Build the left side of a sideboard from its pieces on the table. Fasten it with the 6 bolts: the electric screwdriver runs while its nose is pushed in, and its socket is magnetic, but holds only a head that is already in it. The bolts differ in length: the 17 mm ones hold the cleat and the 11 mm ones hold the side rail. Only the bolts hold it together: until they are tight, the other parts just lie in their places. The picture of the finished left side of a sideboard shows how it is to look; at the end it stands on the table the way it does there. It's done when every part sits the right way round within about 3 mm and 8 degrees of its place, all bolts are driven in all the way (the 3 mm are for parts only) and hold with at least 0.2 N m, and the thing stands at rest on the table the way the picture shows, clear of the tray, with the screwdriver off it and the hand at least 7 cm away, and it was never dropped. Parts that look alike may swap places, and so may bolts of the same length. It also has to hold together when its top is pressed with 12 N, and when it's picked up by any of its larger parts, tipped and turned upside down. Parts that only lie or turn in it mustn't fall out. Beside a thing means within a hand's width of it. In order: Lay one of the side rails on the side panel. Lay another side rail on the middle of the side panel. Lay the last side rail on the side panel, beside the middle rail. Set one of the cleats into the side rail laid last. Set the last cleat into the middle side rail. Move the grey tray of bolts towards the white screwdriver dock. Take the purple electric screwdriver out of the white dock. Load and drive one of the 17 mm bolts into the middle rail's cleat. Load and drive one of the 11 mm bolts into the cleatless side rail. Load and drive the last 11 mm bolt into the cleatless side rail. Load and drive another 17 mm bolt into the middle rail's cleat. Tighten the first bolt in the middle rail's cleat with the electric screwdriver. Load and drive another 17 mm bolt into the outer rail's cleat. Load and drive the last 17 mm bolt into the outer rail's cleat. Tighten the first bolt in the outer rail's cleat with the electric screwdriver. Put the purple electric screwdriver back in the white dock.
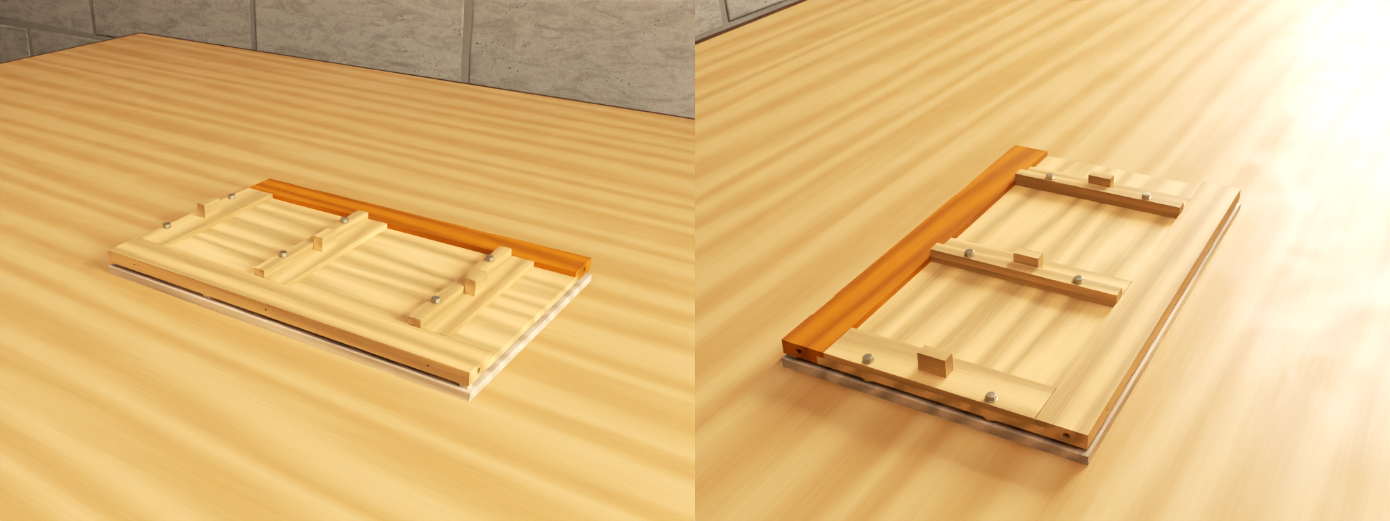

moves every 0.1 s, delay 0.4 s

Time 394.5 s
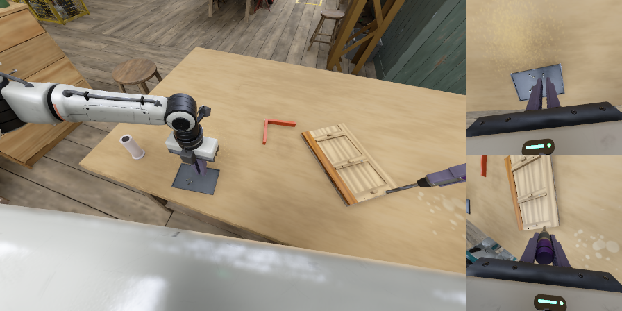C557 R638605299460592506592540495030e639547226 L476629318499600500597501477010e404545303

hold
R500499500
hold
hold
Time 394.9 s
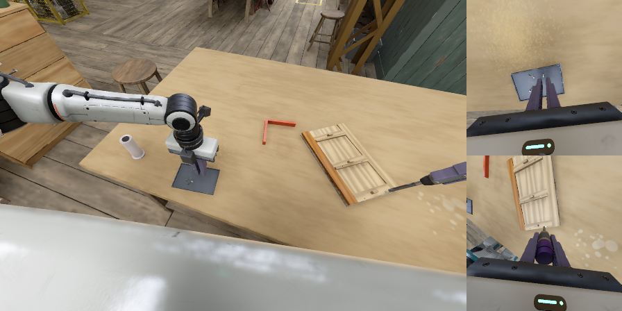C557 R638602300460592506592540495030e639546226 L476629318499600500597501477010e404545303

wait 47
L500501500500502500500
L500503501500506499500
L499505502500508499500
L499506502500509500500
L499506501501509500500
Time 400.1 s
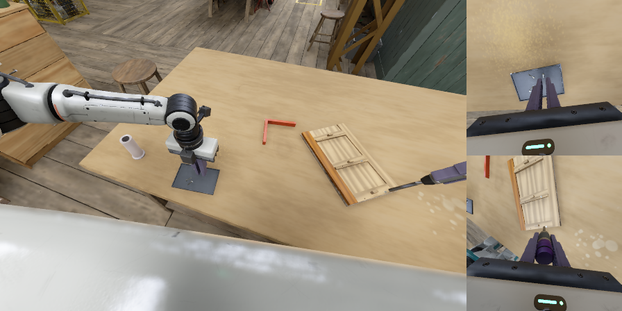C557 R638602300460592506591540495030e639546226 L476630318499600500597501476010e404545303

L500505501501506500500
L500505501
L500506501500501500500
L499506500
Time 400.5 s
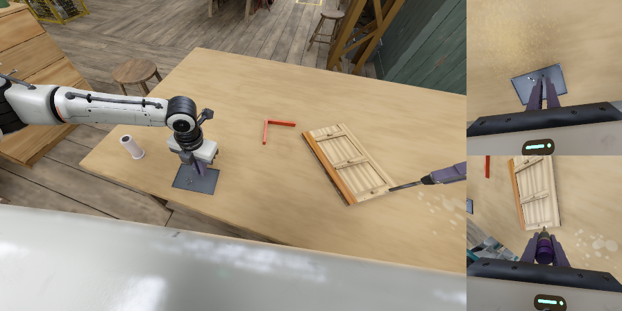C557 R638602300460592506591540495030e639546226 L476632318500600501593500463010e404546303

L499504500
L500503500
hold
L500502500
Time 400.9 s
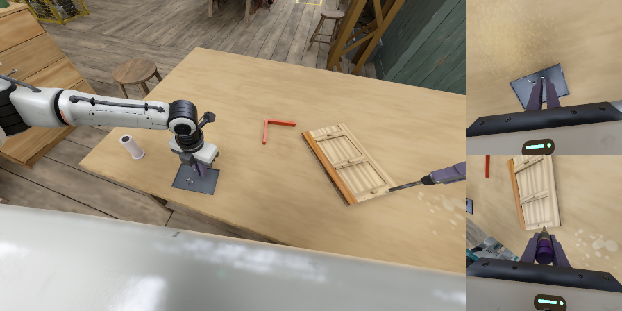C557 R638602300460592506591540495030e639546226 L476634319500600501592500460010e404547303

hold
L500502499
hold
L500500500
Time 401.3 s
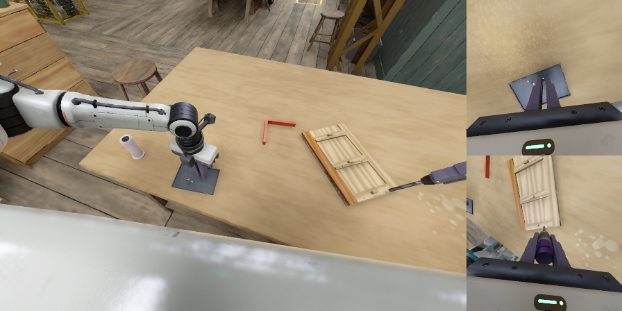C557 R638602300460592506591540495030e639546226 L476636319500600501592500460010e404547303

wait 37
L500501500500500500490
hold
hold
hold
hold
hold
hold
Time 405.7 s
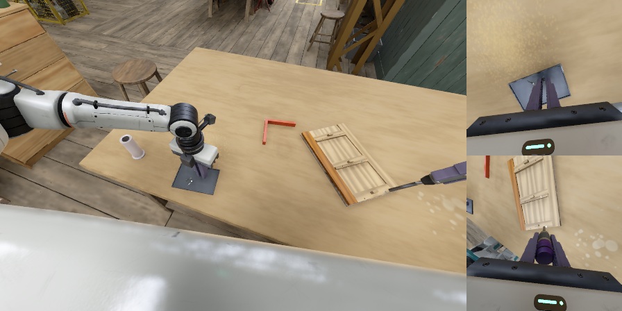C556 R638602300460592506591540495030e639546226 L476636319500600501592500460009e405548303

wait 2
R500494500 L500495500500501499500
R500486499 L501487500500502499500
R495478501501496501500 L509481499502506495500
R486474505501490502500 L521480497504511489500
R474481509501487503500 L533486497506513486500
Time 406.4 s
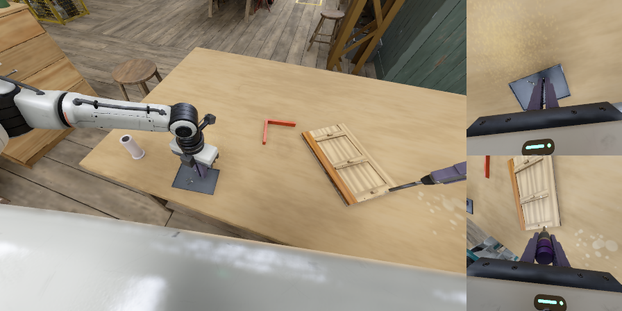C557 R638601300460591506591540495030e639546226 L476635319500600501592500460006e404547302

R464493512502486504500 L543495497507514485500
R459500513503485504500 L548499496507514485500
R459501513503485504500e495508517 L545499495508514486500
R458500513503486505500 L545501495509513486500
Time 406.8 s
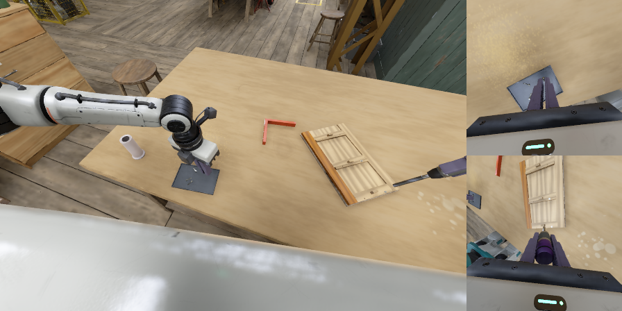C556 R632592302457590502590542507030e638548231 L485627318514599506584491447006e402546301

R457499514503486505500 L547504495510513486500
R457500515503486505500e494504521 L547504495511513487500
R458500515504487506500 L546502496511512487500
R459500514504487506500 L546501496512511487500
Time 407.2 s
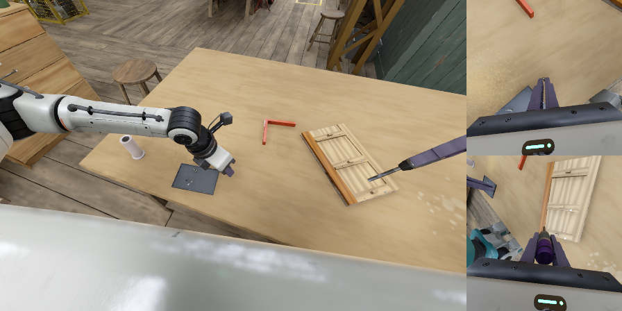C557 R614593308452588496583547529030e636552239 L505627316537592512568482429006e406551303

R458501513504487506500 L546500497513511487500
R459502512504487506500 L544501497513510487500
R461501512505488506500 L543501497513509488500
R466501510504490505500e489504517 L536497498512508490500
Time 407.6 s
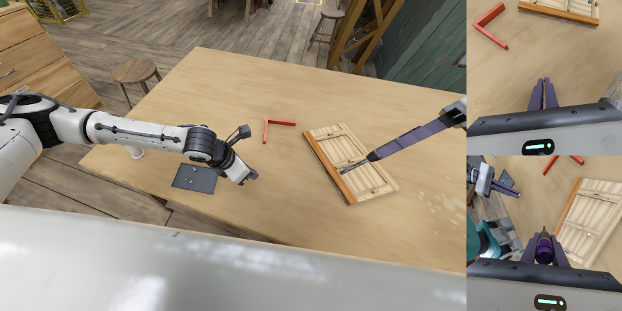C557 R595592314447584489571551548030e632555249 L526627314556581518550485414006e414559304

R473502508503492505500e492498513 L528491500511506492500
R481504505502495504500 L519489501508504494500
R488507501501497502500 L512490501504502497500
R495506499 L505494502
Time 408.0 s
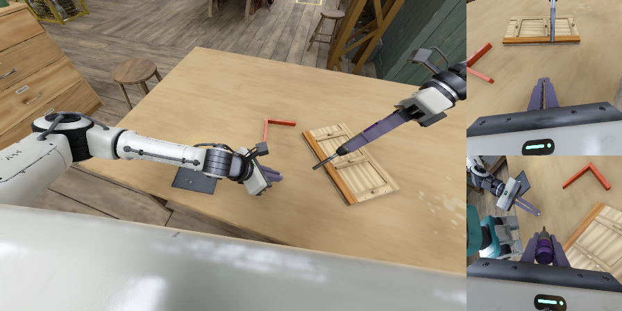C557 R577594319443580484556553563030e626558258 L545627312572566523534495406006e422569303

L502497501500500499500
R500499499
hold
hold
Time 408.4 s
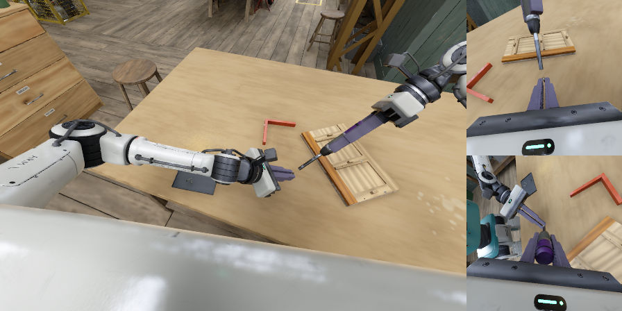C557 R571597320441578482551554567030e624560260 L550624313576560525531500405006e425571303

hold
hold
hold
hold
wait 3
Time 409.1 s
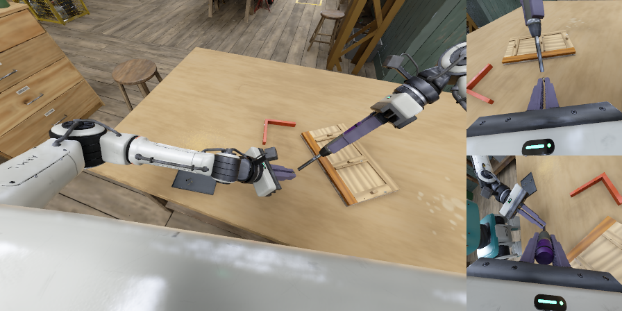C557 R571597320441578482551554567030e624560260 L551624313577559525530500405006e425571302

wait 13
L498502499
R500500500 L495507499
L490511498500500501500
L481514497499500504500
L472511497498500507500
L465503499497500510500
R502496501 L461495501496500512500
R507490502 L459493501495500513500
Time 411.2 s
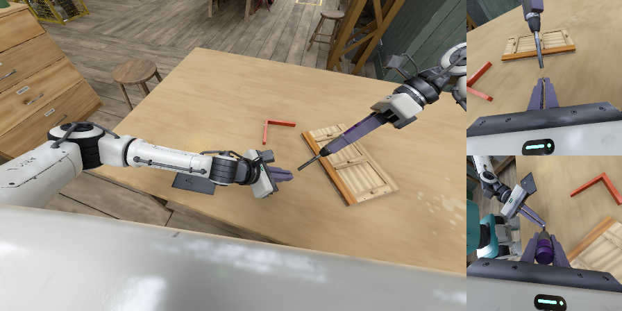C557 R571597320441578482551554567030e624560260 L547627312576560524530500405006e421571301

R511480500501500498500 L459492501496501513500
R513469495502500495500e509480497 L460491501496501513500e485466503
R514461489502500493500e513471494 L460491501496500514500
R514458485502500491500e514466491 L460492501496500514500
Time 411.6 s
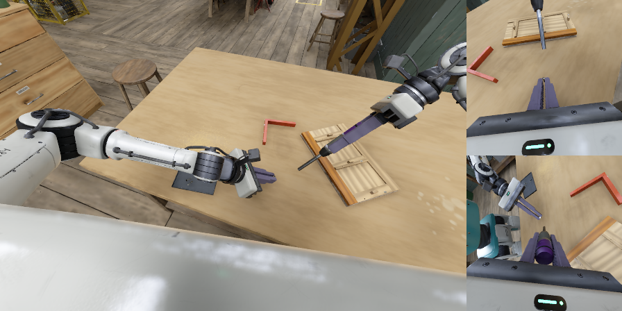C557 R572596320441578482551554567030e624559260 L531627312566572521531500405006e413558304

R514456482502500491500e512466489 L460493502496500513500
R513454481503500491500e510465489 L461491501496500513500
R511453481503500490500e507462490 L461490501496500513500
R509453481503500489500e504462492 L460491501496501513500
